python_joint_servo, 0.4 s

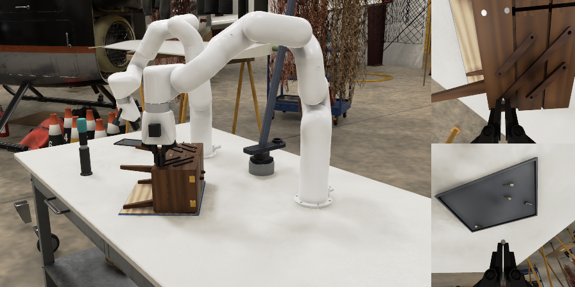R joints -34 6 -29 139 -34 42 129, 182 -721 82, -39 -17 -90, 27 -96 7, 2. L joints 48 8 -22 115 4 57 71, 502 100 184, 0 -1 -100, -73 68 -1, 6. Camera 1191 1366 635, -56 -78 -27, -81 58 -2
right.servo_j([-0.587, 0.109, -0.505, 2.424, -0.595, 0.739, 2.252])
right.gripper.move(0.002)
left.servo_j([0.846, 0.148, -0.387, 2.006, 0.073, 0.998, 1.243])
left.gripper.move(0.006)

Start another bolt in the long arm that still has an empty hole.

right.gripper.move(0.000)
left.servo_j([0.768, 0.171, -0.292, 1.980, 0.060, 0.999, 0.349])
left.gripper.move(0.000)
